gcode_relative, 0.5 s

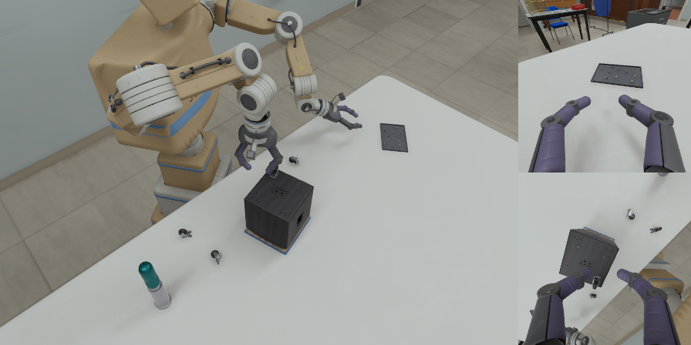R 349 -280 310, 0 0 -100, -100 0 0, 37, tips 0 -27 146, 0 26 146. L 608 240 70, 84 28 -45, 31 -95 -1, 42, tips 0 29 146, 0 -29 147. Base. Camera 510 -901 1038, -16 63 -76, 97 23 -2

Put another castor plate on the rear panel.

T1 G91 G1 X-1.1 Y-1.4 Z-0.1 A0.0 B0.0 C0.0 S36.9
T2 G91 G1 X-0.9 Y-1.0 Z0.9 A0.0 B0.0 C0.0 S41.9
M100 (base) -105.6 -90.1 0.4
